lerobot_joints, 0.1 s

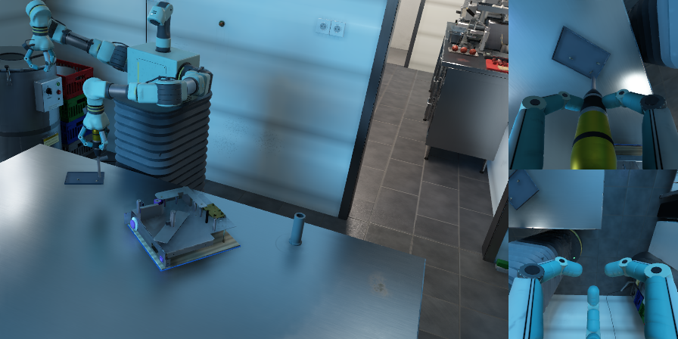R joints 123 69 -89 115 -126 149 -80, 356 -371 348, 0 0 -100, -34 -94 0, 36, tips 0 -26 133, 23 13 133, -22 13 133. L joints 100 21 -100 99 -108 97 -123, 474 49 164, -4 -3 -100, -98 -17 5, 28, tips 0 22 132, 17 -13 132, -22 -7 131. Torso joints 314. Base. Camera 1734 1353 1025, -80 -39 -46, -49 86 11
{"right_j1.pos": 122.9, "right_j2.pos": 69.1, "right_j3.pos": -89.0, "right_j4.pos": 114.6, "right_j5.pos": -125.6, "right_j6.pos": 149.2, "right_j7.pos": -80.2, "right_grip.pos": 25, "right_thumb_x.pos": 0.0, "right_thumb_y.pos": -26.0, "right_thumb_z.pos": 132.7, "right_index_x.pos": 22.7, "right_index_y.pos": 13.3, "right_index_z.pos": 132.7, "right_middle_x.pos": -22.1, "right_middle_y.pos": 13.0, "right_middle_z.pos": 132.6, "left_j1.pos": 100.4, "left_j2.pos": 20.9, "left_j3.pos": -100.2, "left_j4.pos": 99.1, "left_j5.pos": -108.2, "left_j6.pos": 97.1, "left_j7.pos": -123.5, "left_grip.pos": 20, "left_thumb_x.pos": 0.0, "left_thumb_y.pos": 22.3, "left_thumb_z.pos": 132.1, "left_index_x.pos": 16.7, "left_index_y.pos": -13.0, "left_index_z.pos": 131.7, "left_middle_x.pos": -21.7, "left_middle_y.pos": -6.9, "left_middle_z.pos": 131.0, "t1.pos": 313.7, "forward.pos": 0.0, "left.pos": 0.0, "turn_left.pos": 0.0}

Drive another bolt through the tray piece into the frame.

{"right_j1.pos": 122.5, "right_j2.pos": 69.3, "right_j3.pos": -88.7, "right_j4.pos": 114.9, "right_j5.pos": -125.5, "right_j6.pos": 148.8, "right_j7.pos": -79.8, "right_grip.pos": 25, "right_thumb_x.pos": 0.0, "right_thumb_y.pos": -25.9, "right_thumb_z.pos": 132.7, "right_index_x.pos": 23.4, "right_index_y.pos": 13.7, "right_index_z.pos": 132.7, "right_middle_x.pos": -22.3, "right_middle_y.pos": 13.2, "right_middle_z.pos": 132.7, "left_j1.pos": 96.6, "left_j2.pos": 21.4, "left_j3.pos": -95.1, "left_j4.pos": 99.1, "left_j5.pos": -113.7, "left_j6.pos": 102.7, "left_j7.pos": -125.3, "left_grip.pos": 9, "left_thumb_x.pos": 0.0, "left_thumb_y.pos": 7.2, "left_thumb_z.pos": 123.9, "left_index_x.pos": -5.4, "left_index_y.pos": 1.8, "left_index_z.pos": 110.7, "left_middle_x.pos": -0.4, "left_middle_y.pos": 3.6, "left_middle_z.pos": 114.8, "t1.pos": 316.0, "forward.pos": 0.0, "left.pos": 0.0, "turn_left.pos": 0.0}
